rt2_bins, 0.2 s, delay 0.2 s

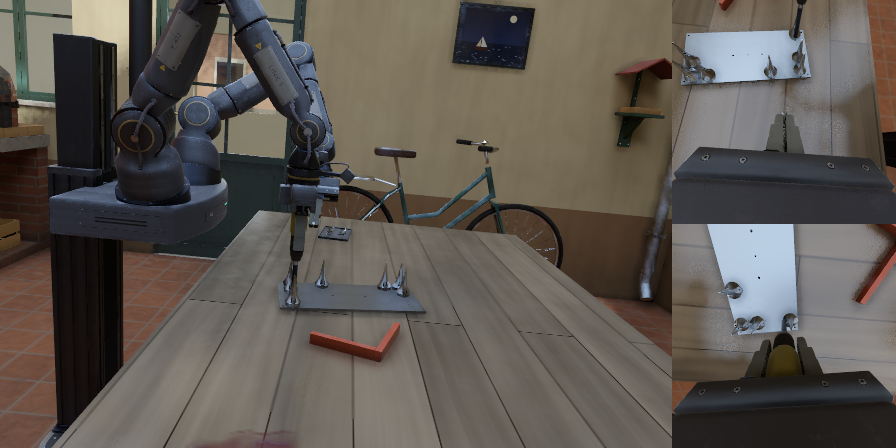R 405 -273 140, -2 0 -100, 16 -99 -1, 35. L 422 -22 123, 0 -61 -79, -100 0 0, 2. Base. Camera 482 -1251 415, 0 97 -23, 100 2 9

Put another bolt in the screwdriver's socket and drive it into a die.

0 129 128 128 128 128 128 254 128 128 128 128 128 128 254 128 128 128
